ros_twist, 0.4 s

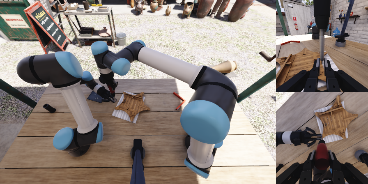R 364 176 298, 1 2 -100, -57 -82 -2, 34. L 379 199 101, -57 -81 -12, -82 58 0, 11. Camera -87 -1 855, 59 0 -81, -1 -100 0

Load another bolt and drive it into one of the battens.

right_twist: {linear: {x: -0.004, y: -0.021, z: 0.002}, angular: {x: 0.00, y: 0.00, z: 0.00}}
right_gripper: {position: 0.000}
left_twist: {linear: {x: 0.050, y: 0.086, z: 0.026}, angular: {x: 0.25, y: 0.07, z: 0.05}}
left_gripper: {position: 0.010}
